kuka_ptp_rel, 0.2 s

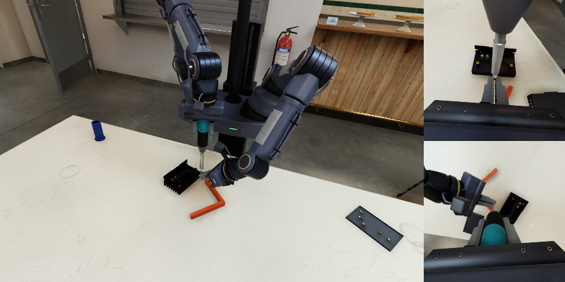R joints -32 42 1 87 -20 62 28, 461 20 1006, 2 1 -100, 27 -96 -1, 33. L joints 6 60 4 89 30 52 48, 466 33 848, -23 -73 -64, -95 30 0, 3. Torso joints 542. Base. Camera 1037 223 1420, -78 -24 -57, -33 94 6

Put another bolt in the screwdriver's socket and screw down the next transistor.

R: PTP_REL {A1 0.05, A2 0.54, A3 -0.40, A4 0.76, A5 -0.04, A6 -1.28, A7 0.92}
R: GRIP(0.2)
L: GRIP(0.0)
